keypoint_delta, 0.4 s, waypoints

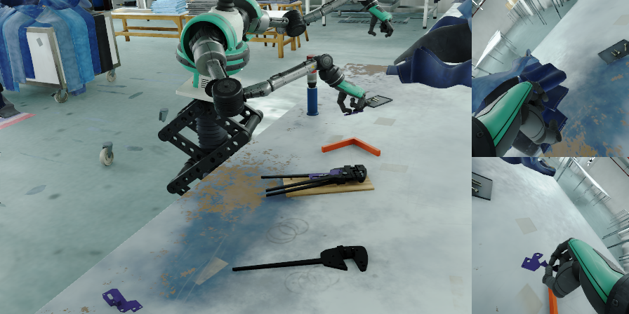R 343 641 1600, 0 100 0, 100 0 -3, 0, tips 21 39 107, 19 55 107, 7 45 63, -10 43 56, -22 42 50. L 595 537 2226, -1 100 2, -73 -2 69, 27, tips 16 -18 107, 16 -76 107, 6 -44 74, -10 -40 66, -21 -39 60. Base. Camera 720, -4 43 90, 100 9 0

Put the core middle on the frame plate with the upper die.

R444487394501499511496500494t501516489i502486491m500500500r499500500l500500500 L500500500503500497497500503t500500500i500499500m500500499r500500500l500500500 B500500500
